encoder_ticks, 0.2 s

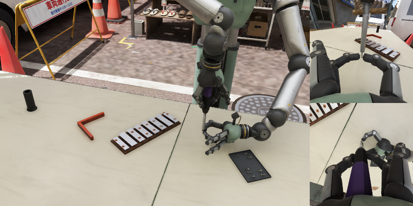R joints 104 -3 -117 67 -70 23 32, 591 24 214, -1 -1 -100, -63 78 0, 22, tips 0 -22 144, 23 87 142, 0 18 145, -23 78 145. L joints 31 28 -53 60 -30 46 111, 591 22 76, 29 -96 0, -96 -29 0, 5, tips 0 12 129, 23 -93 137, 0 -11 131, -23 -98 133. Torso joints 771. Base. Camera 1503 81 808, -80 -23 -56, -28 96 1
3233,2018,722,2815,1248,2315,2411,22,0,-22,144,23,87,142,0,18,145,-23,78,145,2399,2362,1442,2727,1706,2570,3312,5,0,12,129,23,-93,137,0,-11,131,-23,-98,133,771,0,0,2048

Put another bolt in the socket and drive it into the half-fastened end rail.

3234,2018,722,2815,1248,2316,2411,7,0,1,135,23,89,140,0,-17,126,-23,78,145,2399,2362,1442,2727,1706,2570,3312,6,0,13,129,23,-102,130,0,-11,131,-23,-102,130,771,0,0,2048
